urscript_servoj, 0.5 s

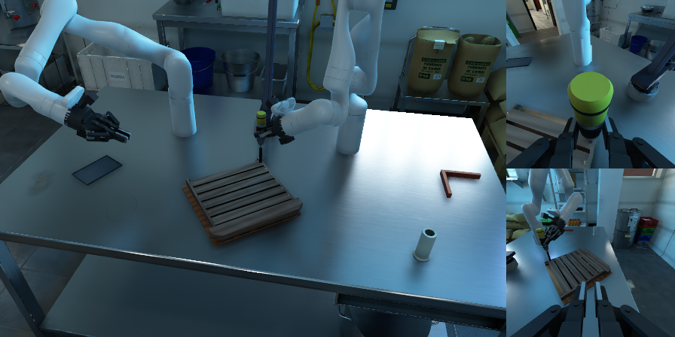R joints -58 56 -50 81 -25 81 115, 520 -342 274, 0 93 -38, 100 0 0, 11. L joints 12 34 -4 120 -54 65 -27, 271 32 170, -48 -65 -58, -80 60 -1, 31. Camera 1415 218 914, -78 -15 -61, -19 98 0
servoj([-1.0119, 0.9771, -0.8671, 1.4122, -0.4317, 1.4205, 2.0031]) # right
rq_move(222) # right
servoj([0.2033, 0.5997, -0.0744, 2.0970, -0.9420, 1.1295, -0.4642]) # left
rq_move(161) # left

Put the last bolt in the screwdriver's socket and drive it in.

servoj([0.2047, 0.6189, -0.0730, 2.0913, -0.9419, 1.1212, -0.4580]) # left
rq_move(254) # left
